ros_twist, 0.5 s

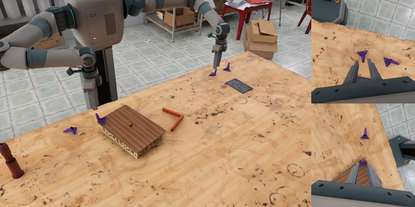R 499 -242 927, 1 -2 -100, -85 53 -1, 30. L 440 649 837, 0 -1 -100, -35 94 -1, 34. Base. Camera 1458 -525 1684, -66 44 -62, 55 83 0

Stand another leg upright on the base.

right_twist: {linear: {x: 0.000, y: 0.000, z: 0.000}, angular: {x: 0.00, y: 0.00, z: 0.00}}
right_gripper: {position: 0.030}
left_twist: {linear: {x: 0.000, y: 0.000, z: -0.064}, angular: {x: 0.00, y: 0.00, z: 0.01}}
left_gripper: {position: 0.034}
cmd_vel: {linear: {x: 0.000, y: 0.000}, angular: {z: 0.000}}
